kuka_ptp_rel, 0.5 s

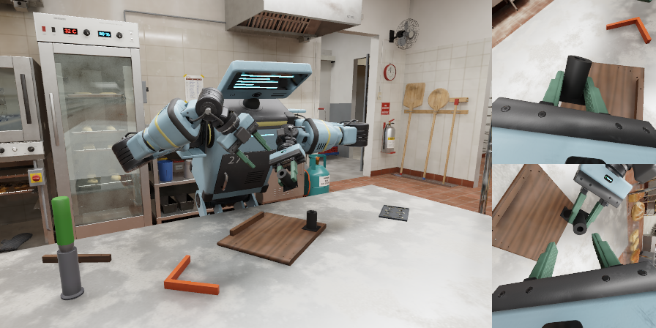R joints 109 52 -53 101 116 -84 -122, 509 -182 276, 1 70 -72, 10 71 69, 58. L joints 120 17 -89 119 35 -72 -133, 515 -82 193, 69 -47 -56, -71 -57 -40, 33. Torso joints 340. Base. Camera 1282 -627 421, -87 45 -19, 46 89 -1

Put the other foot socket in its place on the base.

L: PTP_REL {A1 -0.57, A2 -0.22, A3 -0.48, A4 -0.83, A5 -3.94, A6 9.75, A7 -4.58}
L: GRIP(0.1)
